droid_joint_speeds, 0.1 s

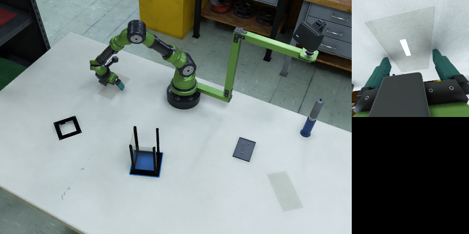R joints 41 38 -25 109 -24 56 -70, 100 -352 19, -42 2 -91, -3 -100 0, 94. Camera 1149 536 1326, -58 -29 -76, -46 89 1

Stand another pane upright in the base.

[-0.01, 0.02, 0.01, 0.00, 0.01, -0.02, 0.02, 0.00]
